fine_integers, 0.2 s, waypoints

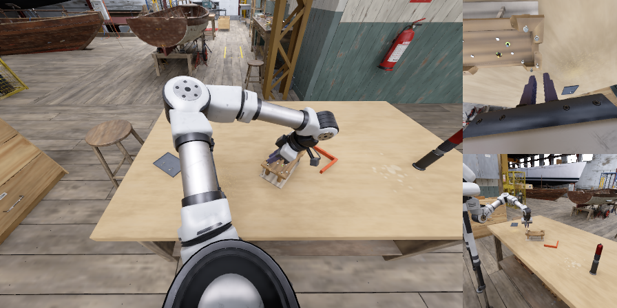R 659 -159 138, 25 42 -87, -88 48 -2, 15. Base. Head 0 46. Camera 251 -1 587, 69 0 -72, 0 -100 0
65892,-15909,13754,-13734,22893,3332,1506,0,0,0,-11,8041

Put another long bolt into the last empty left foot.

66288,-13132,14819,-14875,22355,2038,1506,-1,6,1,-17,8049
